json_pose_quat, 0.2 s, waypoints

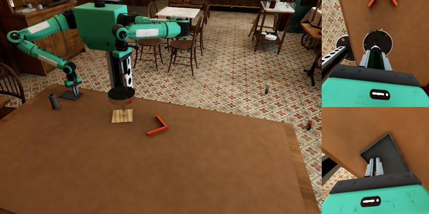R 375 -119 15, 1 0 -100, 88 -48 1, 6. L 498 366 333, 0 -1 -100, 98 -21 0, 33. Base. Camera 1484 879 864, -78 -23 -59, -29 96 0
{"right": {"position": [0.375, -0.119, 0.015], "rotation": [0.003, 0.859, 0.511, 0.002], "gripper": 0.006}, "left": {"position": [0.498, 0.366, 0.333], "rotation": [0.003, 0.777, 0.630, -0.003], "gripper": 0.033}, "base": [0.000, 0.000, 0.000]}

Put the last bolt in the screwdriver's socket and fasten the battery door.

{"right": {"position": [0.376, -0.118, 0.014], "rotation": [0.004, 0.860, 0.511, 0.003], "gripper": 0.004}, "left": {"position": [0.498, 0.365, 0.334], "gripper": 0.000}}
